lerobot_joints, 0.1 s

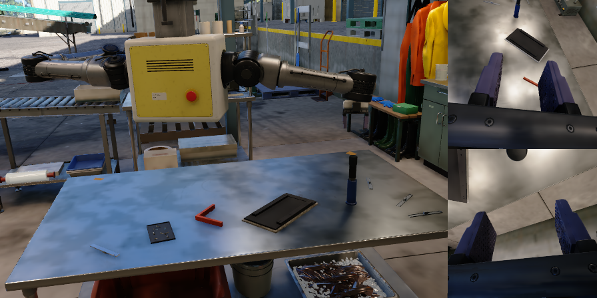R joints 12 79 -19 87 79 -98 1, 365 -624 353, -26 0 -97, 0 -100 0, 70. L joints 115 85 -111 125 158 -54 -71, 370 260 614, 0 -94 -34, -100 -1 2, 44. Torso joints 542. Base. Camera -1380 -435 819, 93 20 -31, 19 -98 -5
{"right_j1.pos": 12.4, "right_j2.pos": 78.6, "right_j3.pos": -19.1, "right_j4.pos": 87.4, "right_j5.pos": 79.5, "right_j6.pos": -98.2, "right_j7.pos": 1.1, "right_grip.pos": 74, "left_j1.pos": 115.4, "left_j2.pos": 85.2, "left_j3.pos": -110.9, "left_j4.pos": 124.9, "left_j5.pos": 157.5, "left_j6.pos": -54.4, "left_j7.pos": -70.8, "left_grip.pos": 47, "t1.pos": 541.8, "forward.pos": 0.0, "left.pos": 0.0, "turn_left.pos": 0.0}

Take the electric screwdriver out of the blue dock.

{"right_j1.pos": 12.2, "right_j2.pos": 75.7, "right_j3.pos": -20.5, "right_j4.pos": 85.3, "right_j5.pos": 76.8, "right_j6.pos": -96.1, "right_j7.pos": 0.3, "right_grip.pos": 74, "left_j1.pos": 115.5, "left_j2.pos": 85.1, "left_j3.pos": -110.9, "left_j4.pos": 124.9, "left_j5.pos": 157.3, "left_j6.pos": -54.7, "left_j7.pos": -70.5, "left_grip.pos": 47, "t1.pos": 541.7, "forward.pos": 0.0, "left.pos": 0.0, "turn_left.pos": 0.0}
